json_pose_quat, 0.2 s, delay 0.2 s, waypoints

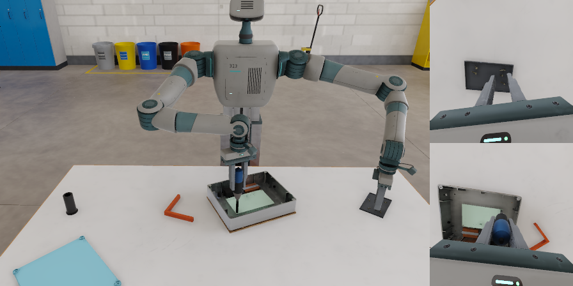R 545 -44 162, 0 0 -100, 40 -92 0, 37. L 497 554 37, 0 0 -100, 91 -41 0, 34. Base. Camera 1604 -110 896, -89 -2 -46, -2 100 -1
{"right": {"position": [0.545, -0.044, 0.162], "rotation": [0.001, -0.979, -0.203, -0.001], "gripper": 0.037}, "left": {"position": [0.497, 0.554, 0.037], "rotation": [0.000, -0.841, -0.541, 0.000], "gripper": 0.034}, "base": [0.000, 0.000, 0.000]}

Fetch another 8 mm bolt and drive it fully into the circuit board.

{"right": {"position": [0.545, -0.044, 0.156], "rotation": [0.000, -0.978, -0.210, 0.000], "gripper": 0.000}, "left": {"position": [0.497, 0.554, 0.036], "rotation": [-0.004, -0.841, -0.542, 0.004]}}
